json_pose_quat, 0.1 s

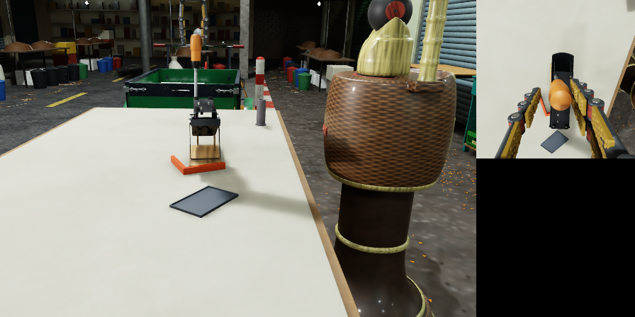R 645 -39 366, 0 -1 -100, -97 -24 1, 50. Base. Camera 454 1289 400, 3 -95 -31, -100 -3 1
{"arm": {"position": [0.645, -0.039, 0.366], "rotation": [0.004, 0.786, -0.618, 0.000], "gripper": 0.050}, "base": [0.000, 0.000, 0.000]}

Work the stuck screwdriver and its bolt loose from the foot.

{"arm": {"position": [0.645, -0.039, 0.367], "rotation": [0.003, 0.786, -0.619, 0.001]}}
